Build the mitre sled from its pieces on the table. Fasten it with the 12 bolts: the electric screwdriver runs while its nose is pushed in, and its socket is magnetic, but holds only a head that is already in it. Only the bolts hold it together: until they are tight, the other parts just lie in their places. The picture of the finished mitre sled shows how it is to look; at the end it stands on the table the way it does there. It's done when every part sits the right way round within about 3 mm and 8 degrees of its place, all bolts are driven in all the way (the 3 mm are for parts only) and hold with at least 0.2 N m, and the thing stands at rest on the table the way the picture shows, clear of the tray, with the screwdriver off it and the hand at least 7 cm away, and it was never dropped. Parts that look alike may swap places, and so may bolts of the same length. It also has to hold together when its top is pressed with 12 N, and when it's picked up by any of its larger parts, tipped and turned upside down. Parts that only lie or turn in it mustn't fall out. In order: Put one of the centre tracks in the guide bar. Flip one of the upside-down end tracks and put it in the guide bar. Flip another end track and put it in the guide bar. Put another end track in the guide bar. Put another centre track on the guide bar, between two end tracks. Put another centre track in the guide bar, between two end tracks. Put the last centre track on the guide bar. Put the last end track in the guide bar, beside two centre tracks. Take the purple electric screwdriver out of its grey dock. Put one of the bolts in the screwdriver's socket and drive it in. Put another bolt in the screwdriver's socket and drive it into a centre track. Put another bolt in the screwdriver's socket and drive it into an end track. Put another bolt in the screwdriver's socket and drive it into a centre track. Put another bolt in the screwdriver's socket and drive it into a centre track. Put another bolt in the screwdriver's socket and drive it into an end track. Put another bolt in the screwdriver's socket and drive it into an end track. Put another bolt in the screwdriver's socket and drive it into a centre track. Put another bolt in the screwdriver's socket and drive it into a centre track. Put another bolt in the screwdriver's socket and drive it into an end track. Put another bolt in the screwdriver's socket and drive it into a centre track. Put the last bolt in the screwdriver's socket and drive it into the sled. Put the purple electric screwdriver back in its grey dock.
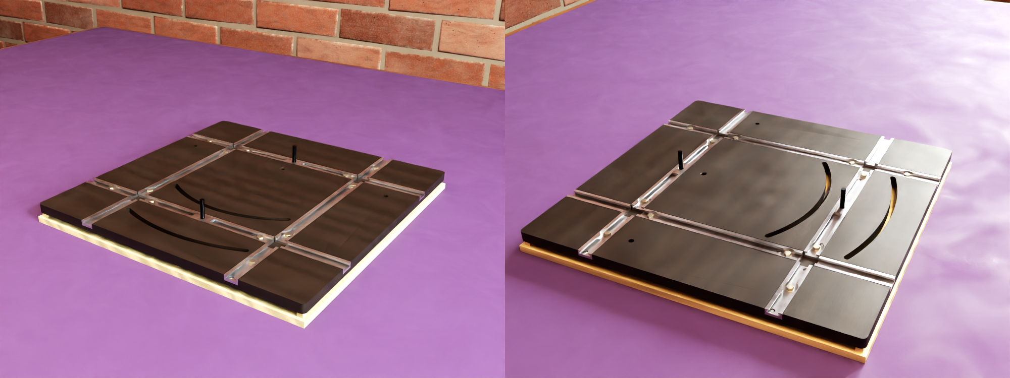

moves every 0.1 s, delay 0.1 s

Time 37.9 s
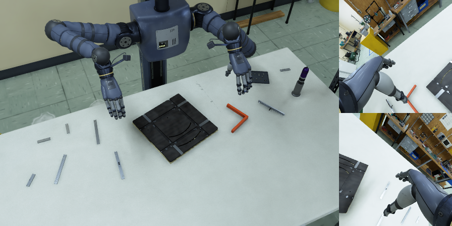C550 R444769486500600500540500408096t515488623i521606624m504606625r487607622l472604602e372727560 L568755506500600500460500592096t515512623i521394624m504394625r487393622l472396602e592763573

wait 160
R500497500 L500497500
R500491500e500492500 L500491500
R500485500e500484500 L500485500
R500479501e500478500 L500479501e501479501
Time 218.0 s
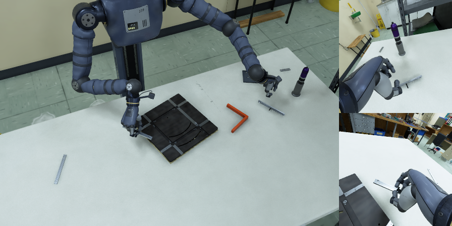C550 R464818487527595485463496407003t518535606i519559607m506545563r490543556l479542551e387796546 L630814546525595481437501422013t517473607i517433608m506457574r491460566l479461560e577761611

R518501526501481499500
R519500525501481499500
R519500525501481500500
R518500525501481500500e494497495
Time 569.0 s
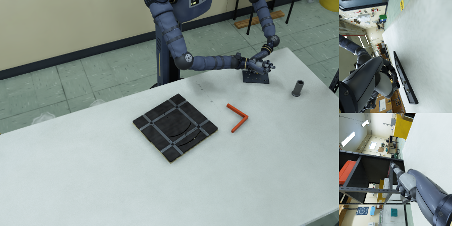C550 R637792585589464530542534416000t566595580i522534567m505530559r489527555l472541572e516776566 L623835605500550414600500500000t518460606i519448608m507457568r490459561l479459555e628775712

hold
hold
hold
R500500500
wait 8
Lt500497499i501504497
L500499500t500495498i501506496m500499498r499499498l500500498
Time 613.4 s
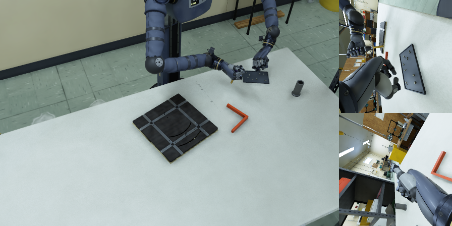C550 R592784558599483505508521403000t566595580i521534565m505530559r489526554l472540571e477766549 L630826601525582448589501545001t518465606i519441608m507457574r490460566l478461559e640761709

R450498478494510504500 L507492490511487506500
R450497477494511503500 L507492490511488507500
R450497476494511503500e463484501 L507492490511488508500
R450497477494510503500 L509493490511488509500
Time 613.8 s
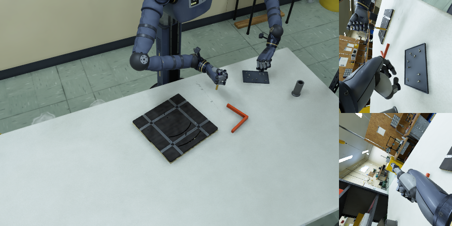C550 R571783548599489490492512401000t566595580i521534565m505530559r489526554l472540571e460760549 L634823598524591467580501561001t518465606i519441608m507457574r490460566l478461559e642759702

R451497478494510503500 L509494490511489509500
R453497479494511503500 L509493490511490509500
R454496479494511502500e472481506 L509493490511491510500
R453497478495510502500 L510494491511491511500
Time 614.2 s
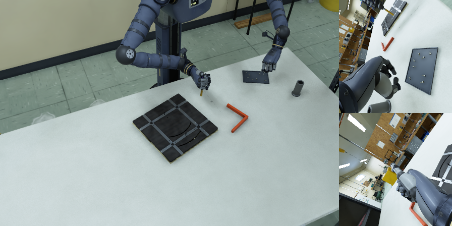C550 R549782538597491476476503403000t566595580i521534565m505530559r489526554l472540571e445752551 L637821594514598486569501572001t518465606i519441608m507457574r490460566l478461559e644759693

R452497477495510502500 L509496491510492511500
R451497478494511502500 L507501493508493509500
R451496479494511502500 L505504495505495506500
R453497478495511502500 L503506497503498503500
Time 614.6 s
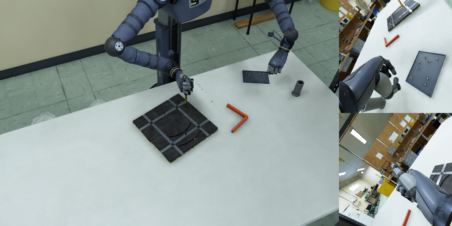C550 R528781527592491462461494408000t566595580i521534565m505530559r489526554l472540571e434743556 L640821591500600499561501579001t518465606i519441608m507457574r490460566l478461559e643759685

R454498478495511501500 L502505499501499501500
R452498479494510501500 L500503500
R451497480494510501500
R452497481495511501500 L500500501
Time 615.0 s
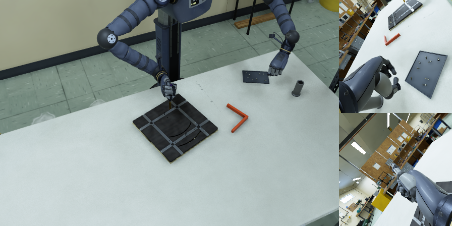C550 R507780517585489449448485416000t566595580i521534565m505530559r489526554l472540571e427736559 L640822591499600500560501580001t518465606i519441608m507457574r490460566l478461559e643760684

R457500482496510501500
R468506485497507501500
R480511489498505501500
R491517495499503500500
